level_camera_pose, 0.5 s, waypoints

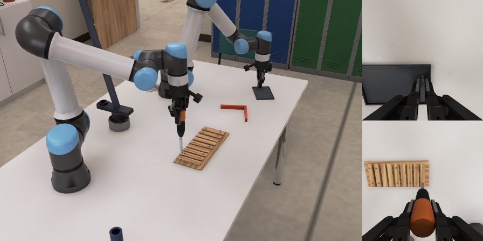R -17 798 1343, 3 100 -1, -47 0 -88, 32. L 424 982 1999, 0 100 1, -1 -1 100, 8. Camera 1013, -1 52 85, 100 2 0
R496699586503600499453500412032 L606745750500600501499499600008

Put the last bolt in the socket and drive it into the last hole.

R496699586503600499453500412015 L606746748500600501499499600009
